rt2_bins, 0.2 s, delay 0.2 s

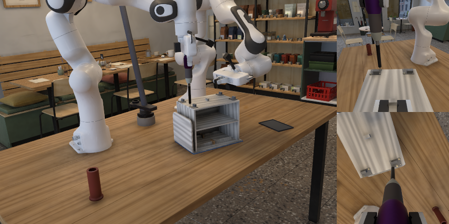R 435 -106 1146, 1 2 -100, 80 -60 0, 36. L 450 63 1036, -34 -93 -16, -94 34 0, 9. Camera 1325 -1063 1343, -70 65 -30, 69 72 -6

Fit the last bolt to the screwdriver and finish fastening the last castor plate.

0 128 127 127 128 128 128 170 128 128 128 128 128 128 224
